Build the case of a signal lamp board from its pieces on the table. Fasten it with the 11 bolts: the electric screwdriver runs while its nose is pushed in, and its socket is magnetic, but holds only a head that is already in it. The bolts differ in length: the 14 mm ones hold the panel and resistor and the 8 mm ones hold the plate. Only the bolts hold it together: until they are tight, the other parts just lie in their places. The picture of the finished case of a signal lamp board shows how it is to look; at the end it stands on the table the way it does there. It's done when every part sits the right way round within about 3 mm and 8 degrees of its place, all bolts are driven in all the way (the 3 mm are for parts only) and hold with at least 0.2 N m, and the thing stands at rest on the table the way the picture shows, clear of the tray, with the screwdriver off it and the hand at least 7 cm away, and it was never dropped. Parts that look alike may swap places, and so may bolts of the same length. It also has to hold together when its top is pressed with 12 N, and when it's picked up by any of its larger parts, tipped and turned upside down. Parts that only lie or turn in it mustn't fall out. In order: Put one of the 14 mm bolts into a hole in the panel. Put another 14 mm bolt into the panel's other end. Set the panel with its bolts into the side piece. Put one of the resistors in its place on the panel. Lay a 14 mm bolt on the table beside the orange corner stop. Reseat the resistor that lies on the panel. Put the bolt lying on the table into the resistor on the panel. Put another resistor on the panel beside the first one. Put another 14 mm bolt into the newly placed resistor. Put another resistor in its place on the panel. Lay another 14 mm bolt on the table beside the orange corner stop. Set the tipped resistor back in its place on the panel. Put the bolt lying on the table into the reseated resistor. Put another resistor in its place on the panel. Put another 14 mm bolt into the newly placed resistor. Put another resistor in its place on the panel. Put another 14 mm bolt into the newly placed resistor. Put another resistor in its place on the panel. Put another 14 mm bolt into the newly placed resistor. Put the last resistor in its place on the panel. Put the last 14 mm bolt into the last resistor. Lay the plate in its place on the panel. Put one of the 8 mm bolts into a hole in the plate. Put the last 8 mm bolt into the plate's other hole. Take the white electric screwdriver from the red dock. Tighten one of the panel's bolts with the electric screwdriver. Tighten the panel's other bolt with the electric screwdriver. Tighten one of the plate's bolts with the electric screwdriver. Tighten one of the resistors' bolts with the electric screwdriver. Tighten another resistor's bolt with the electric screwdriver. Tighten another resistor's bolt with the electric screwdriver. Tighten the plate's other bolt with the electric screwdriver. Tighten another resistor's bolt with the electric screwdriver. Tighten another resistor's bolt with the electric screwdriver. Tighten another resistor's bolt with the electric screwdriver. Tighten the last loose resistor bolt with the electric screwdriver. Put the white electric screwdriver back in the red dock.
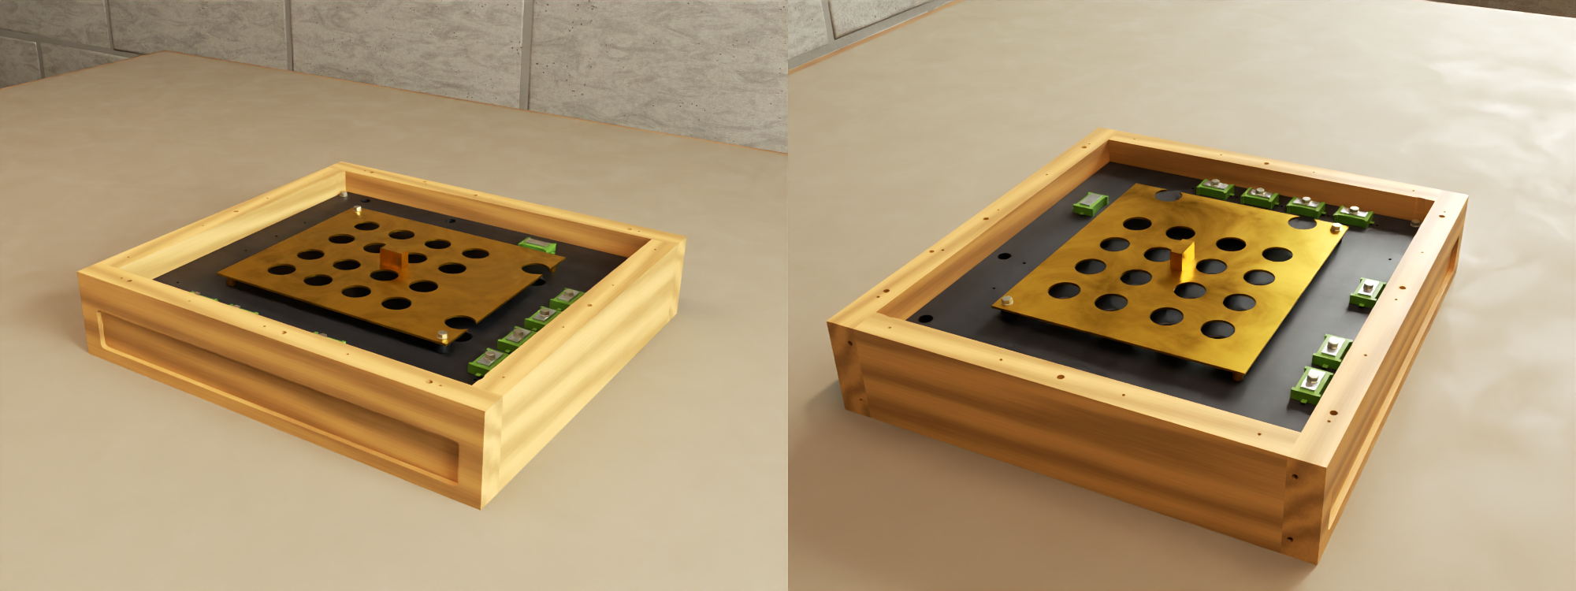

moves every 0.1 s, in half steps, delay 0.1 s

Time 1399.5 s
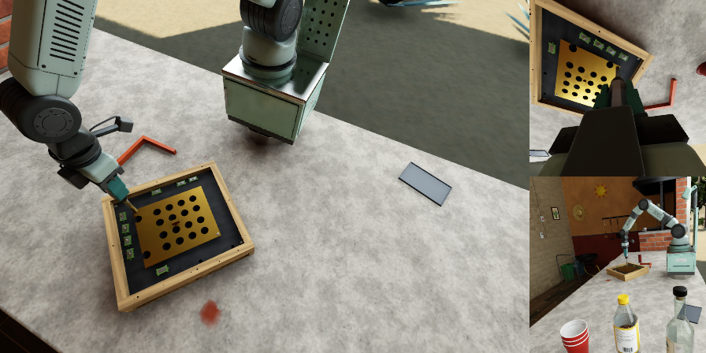C557 R427622313500600500412500547029e465507359

hold
hold
hold
hold
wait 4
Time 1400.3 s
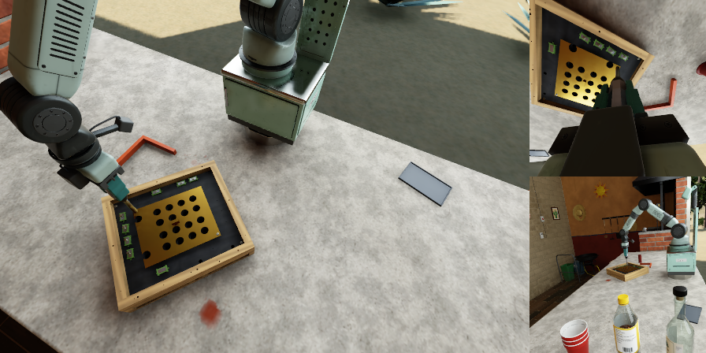C557 R427622313500600500412500547029e465507359

hold
hold
hold
hold
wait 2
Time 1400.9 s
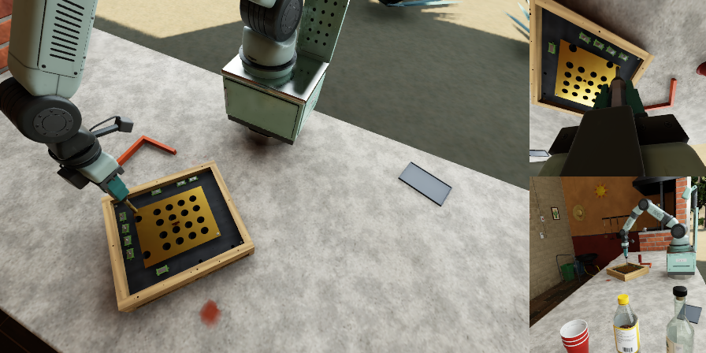C557 R427622313500600500412500547029e465507359

hold
hold
hold
hold
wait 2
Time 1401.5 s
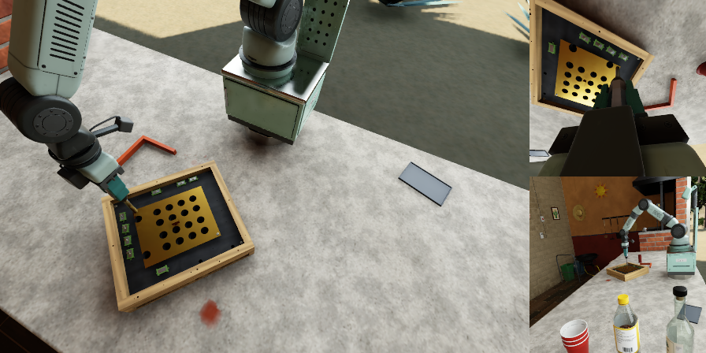C557 R427622313500600500412500547029e465507359

hold
hold
hold
hold
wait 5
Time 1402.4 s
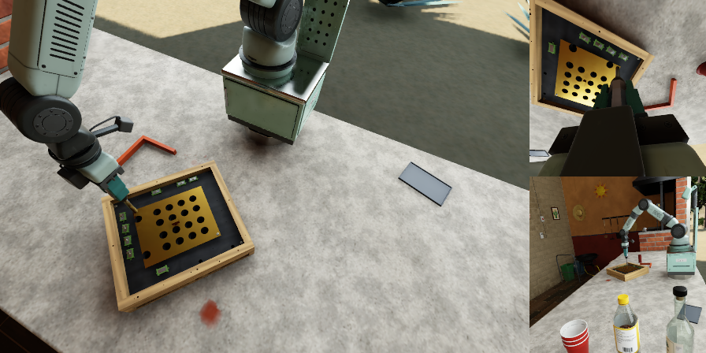C557 R427622313500600500412500547029e465507359

R501506501
R501500501
R500492500
R500486500
R500472500
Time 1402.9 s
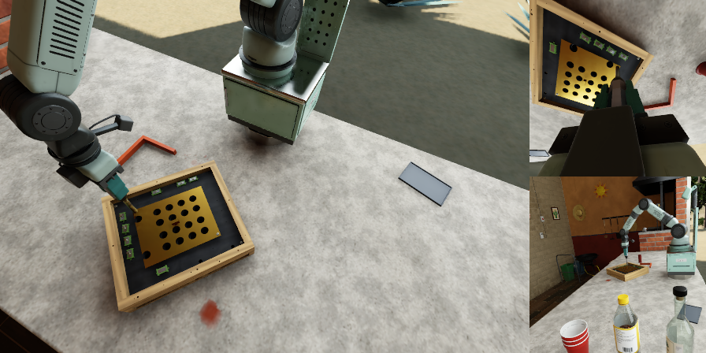C557 R427621313499600500412499547029e465506359

R496450499
R484448493
R466460486
R460478484
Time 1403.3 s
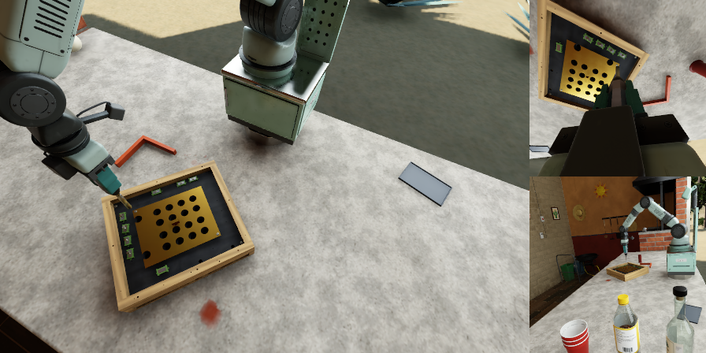C557 R425612313499600500412500547029e467503362

R472502489
R487512496
R494512497
R497504497
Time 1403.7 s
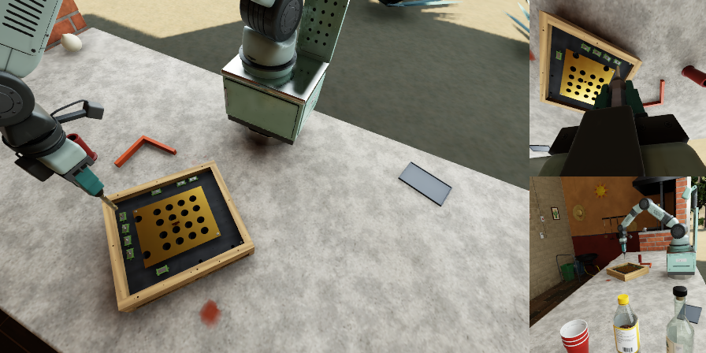C557 R419611311500600500412500547029e464506361

hold
hold
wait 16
R500502500
R499508499
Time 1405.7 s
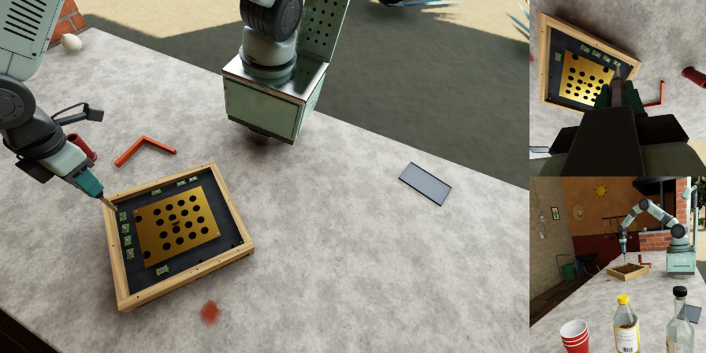C557 R419612310500600500412499547029e463507360

R499510499
R500508500
R500508500
R499510499
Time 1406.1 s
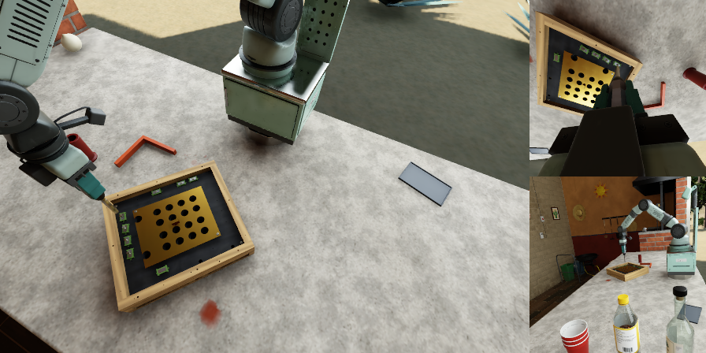C557 R419614310500600500412500547029e463508360

R499508499
R500508500
R500508500
R500508500
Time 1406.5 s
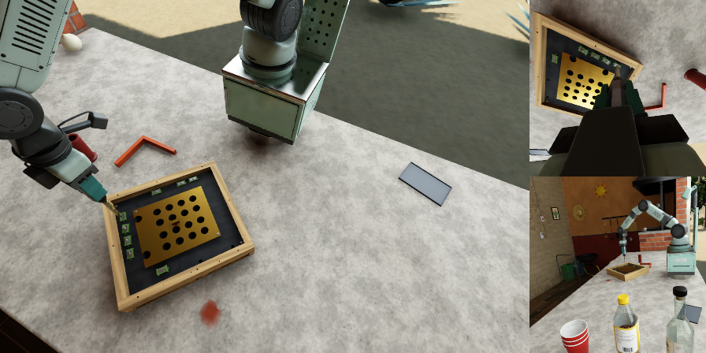C557 R419617310500600500412500547029e462509359

R500506500
R500504500
R500504500
R500504500
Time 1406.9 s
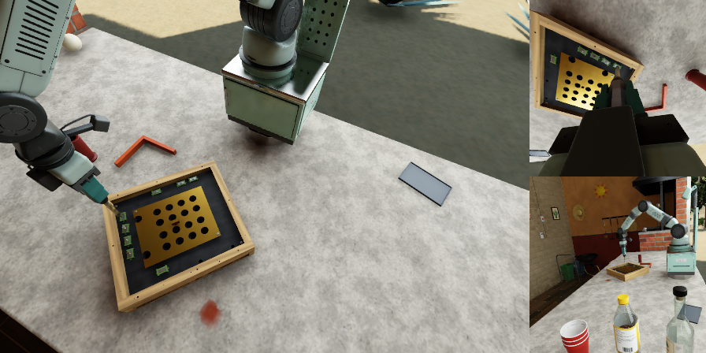C557 R419618310500600500412500547029e462510359

hold
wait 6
R500500500
R500502500
hold
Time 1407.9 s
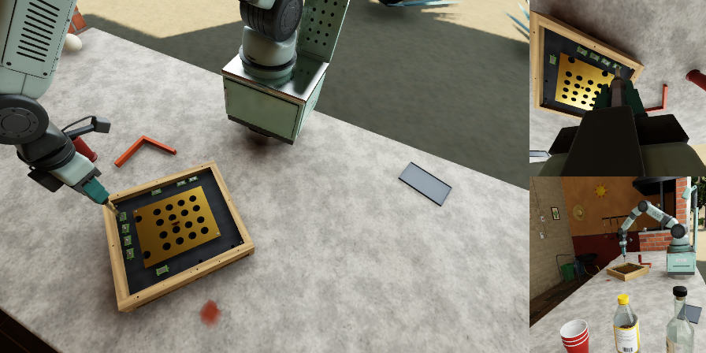C557 R419619310500600500412500547029e462510358

R500500500
R500502500
hold
R501500501
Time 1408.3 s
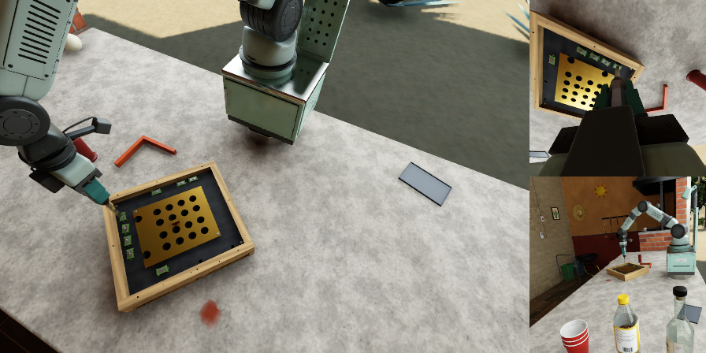C557 R419620310500600500412500547029e461511358

hold
R503500500
hold
R501502501
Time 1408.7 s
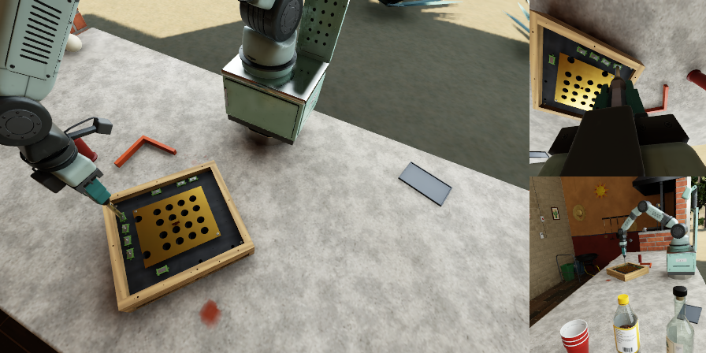C557 R419620310499600500412499547029e461511358

hold
R501502501
hold
hold
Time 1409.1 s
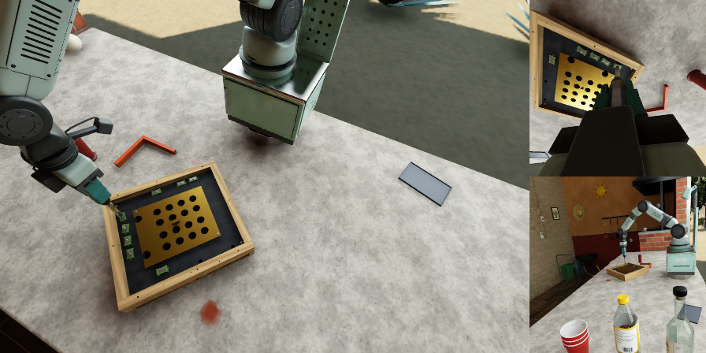C557 R419620310499600500412499547029e462510358

R499500501
R497500500
R499500499
hold
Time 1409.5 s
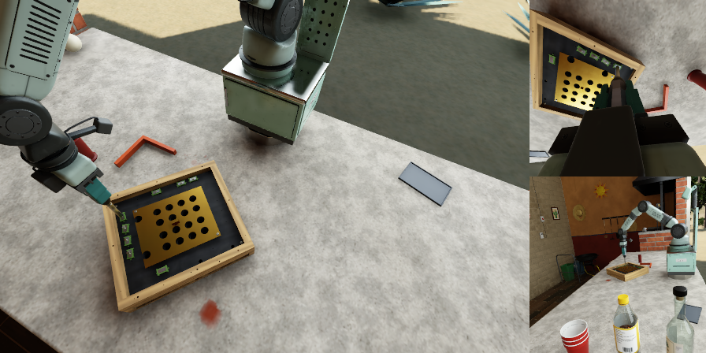C557 R419620310500600500412500547029e461511358

hold
R501500499
hold
hold
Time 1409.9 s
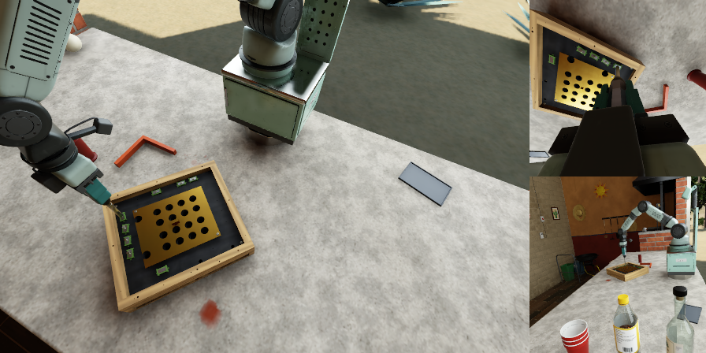C557 R419620310499600500412499547029e461511358

R500500500
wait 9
R500504500
R500506500
R500508500
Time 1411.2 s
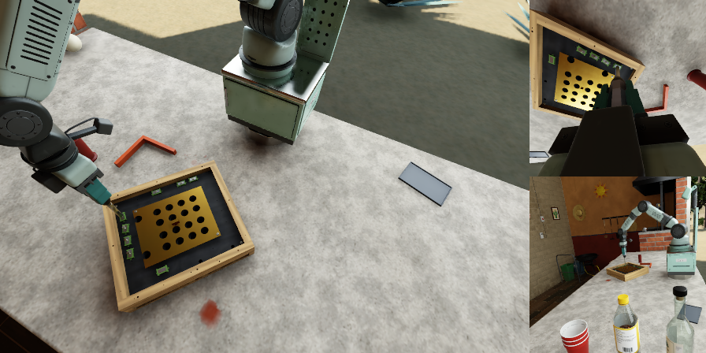C557 R419620310499600500412499547029e461511358

R500508500
hold
R500508500
hold
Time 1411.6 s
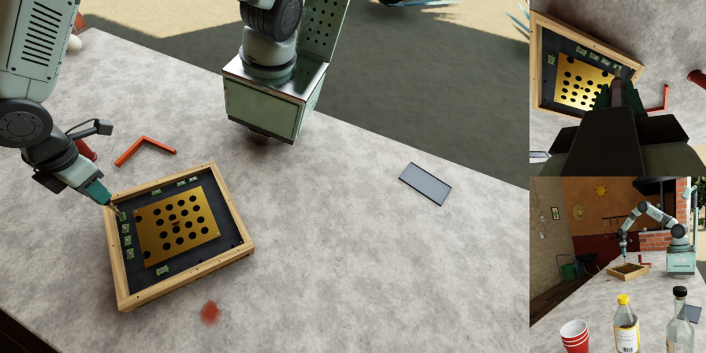C557 R419620310500600500412499547029e461511358

R500508500
hold
R500508500
R500510500
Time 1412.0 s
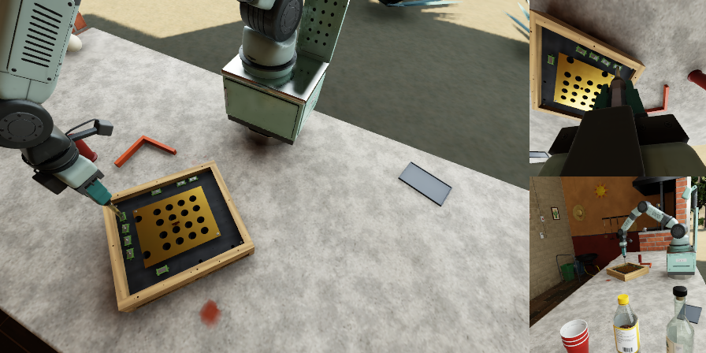C557 R419621310500600501412499547029e461511358

hold
hold
hold
hold
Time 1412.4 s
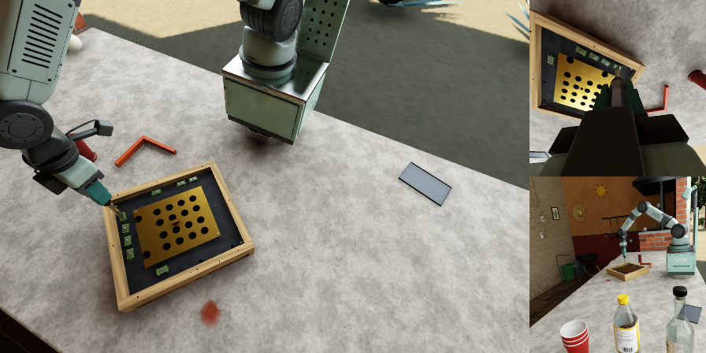C557 R419621310500600501412499547029e461511358

R500510500
hold
hold
hold
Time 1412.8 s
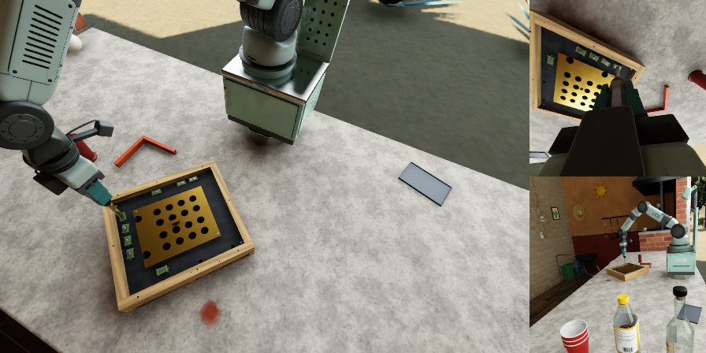C557 R419621310500600501412500547029e461512357

hold
R501510501
hold
hold
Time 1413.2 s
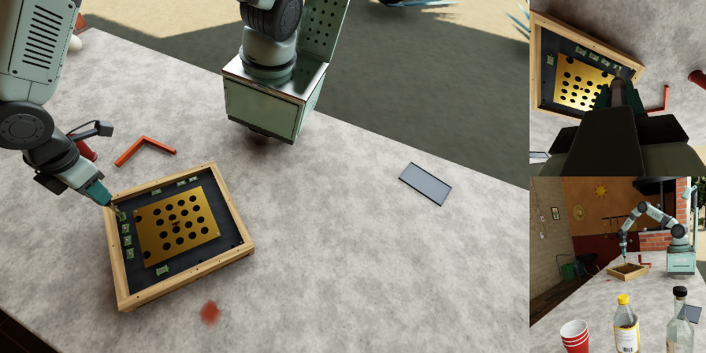C557 R419621310500600500412499547029e461512357

hold
R500510500
hold
hold
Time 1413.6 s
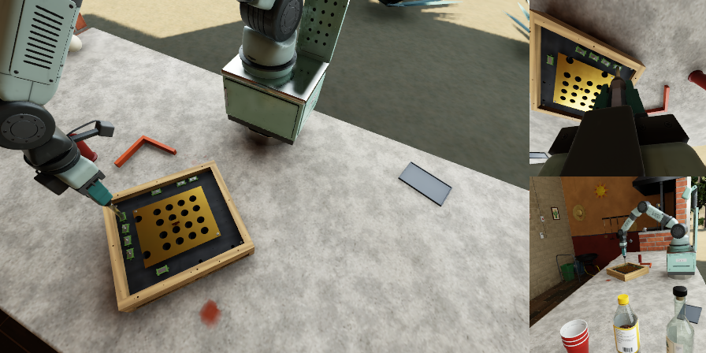C557 R419622310500600500412499547029e461512357

hold
hold
R500510500
hold
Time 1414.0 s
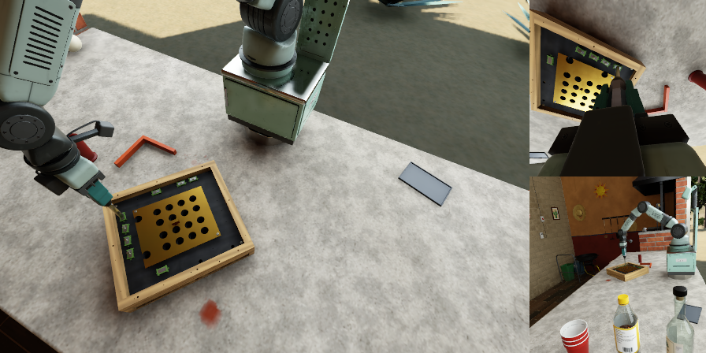C557 R419622310500600501412499547029e461512357

hold
hold
hold
R501510501
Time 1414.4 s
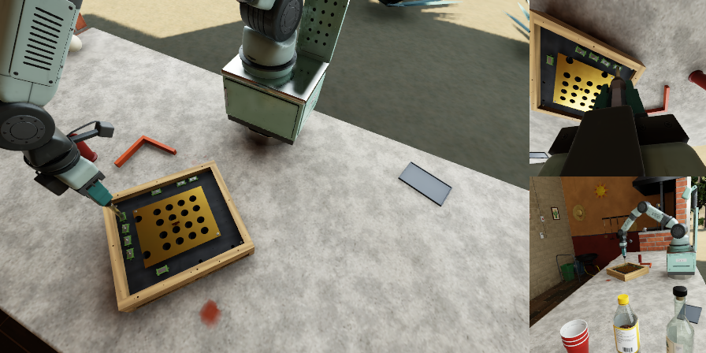C557 R419622310500600501412500547029e461512357

hold
hold
R500510500
hold
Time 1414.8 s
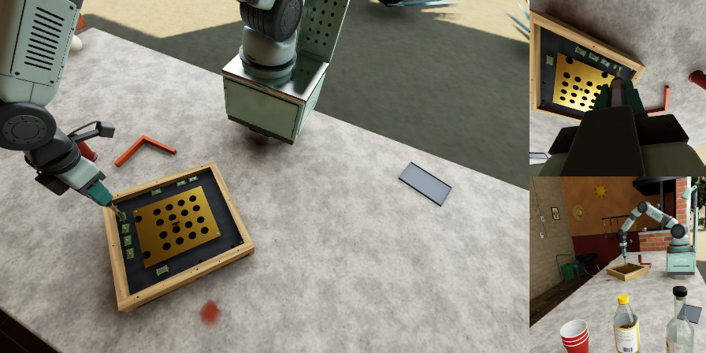C557 R419622310499600500412499547029e461512357

hold
hold
hold
hold
